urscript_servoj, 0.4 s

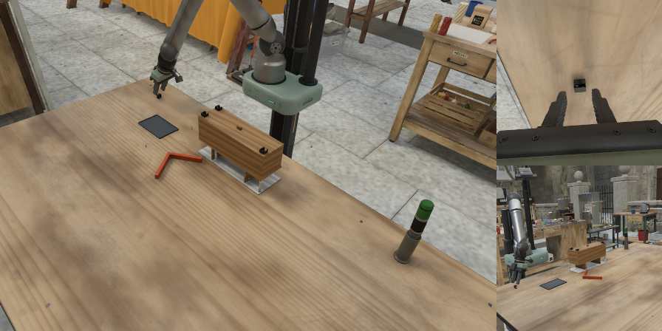R joints 31 33 6 118 -57 25 -77, 458 -284 802, 7 -38 -92, 98 20 0, 37. Torso joints 457. Base. Camera 1247 1006 1620, -57 -51 -65, -70 71 6
servoj([0.5473, 0.5844, 0.1042, 2.0525, -0.9884, 0.4424, -1.3445])
rq_move(169)
set_torso([0.457])
set_base([0.000, 0.000, 0.0000])

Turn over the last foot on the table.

servoj([0.1619, 0.6353, -0.1910, 2.1684, -1.6338, 0.5166, -0.5239])
rq_move(176)
set_torso([0.456])
set_base([0.000, 0.000, -0.0001])
